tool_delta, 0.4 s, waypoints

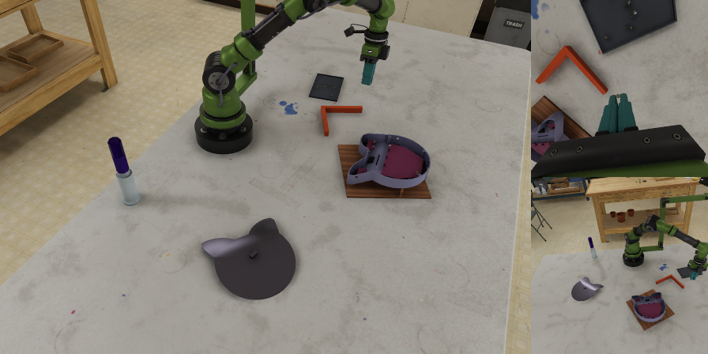R 331 721 1170, -3 99 -13, 46 12 88, 6. Camera 811, 1 70 71, 100 -1 0

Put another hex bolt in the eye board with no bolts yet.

R495488497501508468497
